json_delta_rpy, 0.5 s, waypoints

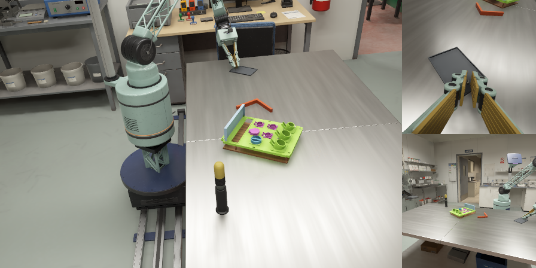R 539 -297 790, -53 -57 -63, -74 68 0, 10. Base. Camera -1257 -1310 1708, 66 49 -57, 55 -83 -9

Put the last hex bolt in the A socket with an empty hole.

{"arm": {"position": {"x": 0.0, "y": 0.0, "z": 4.0}, "rotation": {"roll": 0.1, "pitch": 0.0, "yaw": 0.0}, "grip": 0.03}, "base": {"forward": -0.2, "left": -0.1, "turn_left": 0.0}}
